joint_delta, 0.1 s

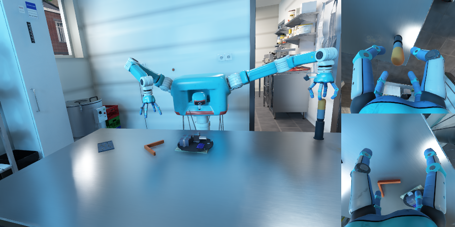R joints 132 70 -125 115 -61 65 141, 419 -270 169, 0 0 -100, 0 100 0, 126, tips 0 -73 123, 73 0 123, 0 73 123, -73 0 123. L joints 111 103 -108 60 -73 97 -144, 365 708 238, 0 0 -100, -50 -87 0, 72, tips 0 42 123, 43 0 123, 0 -43 123, -43 0 123. Torso joints 332. Base. Camera 1599 291 483, -91 -32 -24, -31 95 -9

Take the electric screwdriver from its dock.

Rt500500501i500500499m500500500r500500500 L490503497507505487501499t500500500i500500500m500500500r500500500 B500500500
